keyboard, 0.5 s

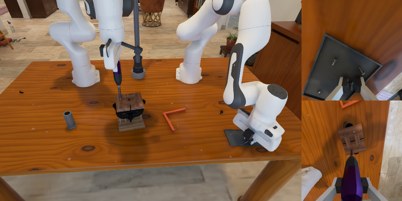R -136 344 651, 1 100 0, -3 0 -100, 32. L 466 653 525, 0 100 1, 50 0 -87, 12. Camera 669, 1 63 78, 100 -1 0

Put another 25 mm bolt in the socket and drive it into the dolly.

R> f1 w2 x9
